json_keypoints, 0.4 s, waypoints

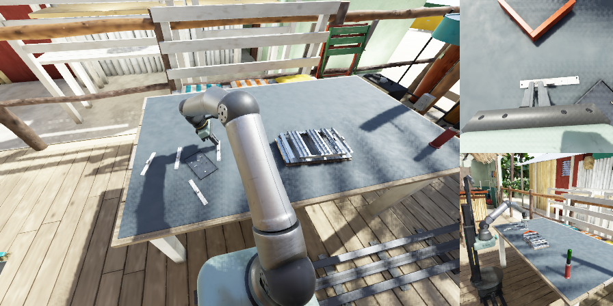R 627 76 31, -8 -46 -89, -99 16 1, 6. Base. Camera 10 134 630, 66 -14 -74, -20 -98 0
{"arm": {"points": [636.1, 130.8, 137.8, 639.5, 73.9, 31.4, 613.7, 78.0, 31.5]}, "base": [0.0, 0.0, 0.000]}

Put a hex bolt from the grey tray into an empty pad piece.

{"arm": {"points": [636.4, 131.6, 136.6, 638.7, 74.6, 30.3, 615.0, 78.4, 30.5]}, "base": [0.0, 0.8, 0.000]}
